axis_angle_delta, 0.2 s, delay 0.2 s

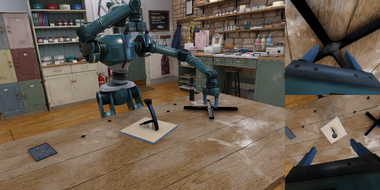R 461 -65 481, 0 0 -100, 0 100 0, 110. L 533 444 45, 0 -1 -100, 100 1 0, 84. Base. Camera 1445 -602 515, -84 47 -27, 50 86 -6

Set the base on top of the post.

right position: 0.0 0.0 0.0
left position: -0.1 -0.1 -2.2; rotation: -0.26 0.39 -0.88 0.2
base: 0.0 0.0 0.0
